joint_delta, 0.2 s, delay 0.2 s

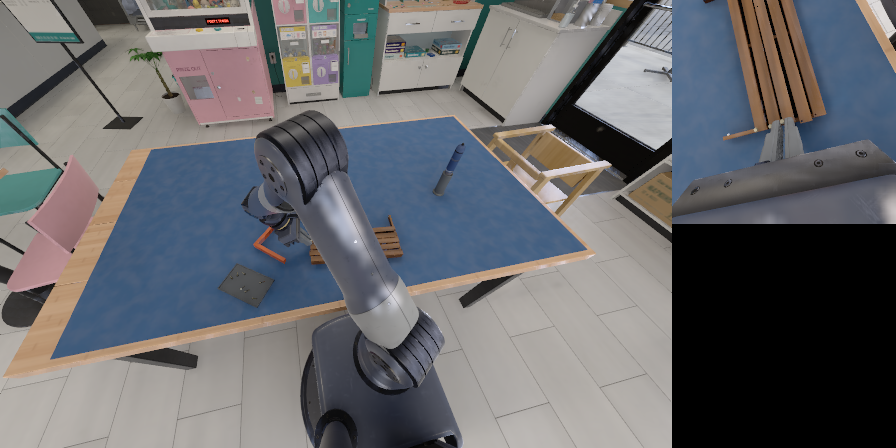R joints -34 45 89 -23 67 142, 430 148 55, -6 -48 -88, -100 10 1, 6. Torso joints 430. Base. Camera 13 139 687, 59 -12 -80, -20 -98 0

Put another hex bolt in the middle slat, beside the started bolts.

R500511501498489505499 B500500500
